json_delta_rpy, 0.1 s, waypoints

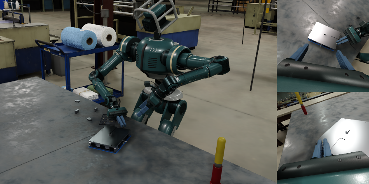R 449 142 60, 32 88 -34, 94 -34 1, 6. L 475 299 209, 39 -54 -74, -81 -58 0, 90. Base. Camera 1499 1239 816, -68 -64 -34, -69 72 3

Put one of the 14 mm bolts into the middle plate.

{"right": {"position": {"x": 0.7, "y": 0.0, "z": -2.4}, "rotation": {"roll": -0.1, "pitch": 0.7, "yaw": -0.3}, "grip": 0.00}, "left": {"position": {"x": -1.2, "y": 0.3, "z": 0.7}, "rotation": {"roll": -0.2, "pitch": 0.4, "yaw": 0.3}}, "base": {"forward": 0.1, "left": -0.3, "turn_left": 0.0}}
